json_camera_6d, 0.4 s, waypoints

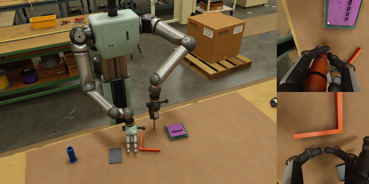R -23 326 1523, 19 84 51, -13 54 -83, 7, tips 0 -13 129, 23 102 129, 0 12 131, -23 103 129. L 108 165 1554, 3 77 63, 20 62 -76, 22, tips 0 18 145, 23 8 142, 0 -22 149, -23 7 141. Base. Camera 1190, -5 -81 -59
{"right": {"position": [-0.023, 0.326, 1.523], "rotation": [0.974, -0.093, -0.208, -0.127, 0.537, -0.834], "gripper": 0.007, "thumb": [0.000, -0.013, 0.129], "index": [0.023, 0.102, 0.129], "middle": [0.000, 0.012, 0.131], "ring": [-0.023, 0.103, 0.129]}, "left": {"position": [0.108, 0.165, 1.554], "rotation": [0.979, -0.153, 0.137, 0.203, 0.616, -0.761], "gripper": 0.022, "thumb": [0.000, 0.018, 0.145], "index": [0.023, 0.008, 0.142], "middle": [0.000, -0.022, 0.149], "ring": [-0.023, 0.007, 0.141]}, "base": [0.000, 0.000, 0.000]}

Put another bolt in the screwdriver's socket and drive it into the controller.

{"right": {"position": [-0.025, 0.333, 1.529], "rotation": [0.974, -0.093, -0.208, -0.127, 0.536, -0.834], "gripper": 0.000, "thumb": [0.000, -0.008, 0.129], "index": [0.023, 0.102, 0.130], "middle": [0.000, 0.007, 0.131], "ring": [-0.023, 0.103, 0.129]}, "left": {"position": [0.108, 0.165, 1.553], "rotation": [0.979, -0.153, 0.137, 0.203, 0.616, -0.761], "gripper": 0.007, "thumb": [0.000, -0.004, 0.135], "index": [0.023, 0.007, 0.142], "middle": [0.000, 0.007, 0.136], "ring": [-0.023, 0.008, 0.141]}, "base": [0.000, 0.000, 0.000]}
